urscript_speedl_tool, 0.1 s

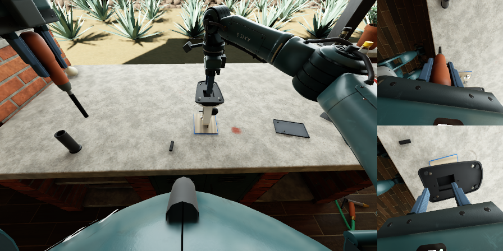R 78 298 491, 0 100 0, 2 0 100, 54. L -301 139 307, 0 100 0, 32 0 95, 34. Base. Camera 535, 0 73 68, 100 0 0

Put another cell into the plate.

speedl(in_tool([0.163, -0.114, -0.038, 0.00, 0.00, 0.00]), a=5) # right
rq_move(112) # right
speedl(in_tool([0.000, 0.000, 0.000, 0.00, 0.00, 0.00]), a=5) # left
rq_move(255) # left
set_base([0.000, 0.000, 0.00])
